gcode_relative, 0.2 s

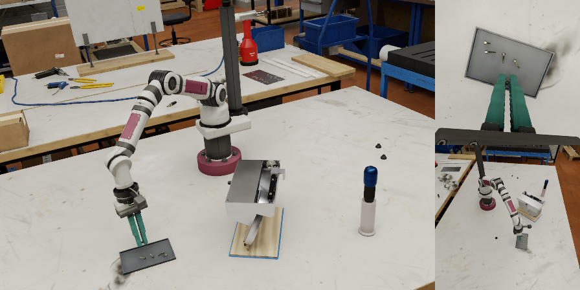R 363 -384 45, 15 5 -99, 17 -99 -2, 6. Camera 1382 -471 818, -85 29 -45, 37 92 -10

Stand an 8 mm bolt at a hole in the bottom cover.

G91 G1 X1.5 Y31.9 Z19.1 A3.7 B-2.0 C5.2 S0.0
